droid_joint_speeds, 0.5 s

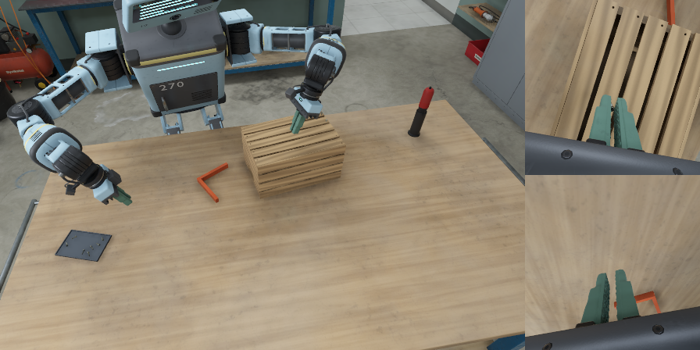R joints 115 50 -83 84 105 -83 114, 570 -266 131, -5 35 -93, -99 -17 -1, 10. L joints 127 61 -85 95 110 -86 -49, 529 304 220, 4 -36 -93, -100 -9 0, 6. Torso joints 363. Base. Camera 1342 -26 931, -66 17 -73, 30 95 -4

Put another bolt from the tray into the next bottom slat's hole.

[-0.11, 0.22, -0.08, -0.13, -0.31, -0.04, -0.41, 0.91, -0.04, 0.26, 0.03, -0.12, -0.27, -0.33, -0.37, 1.00, 0.015, 0.000, 0.000, 0.000]
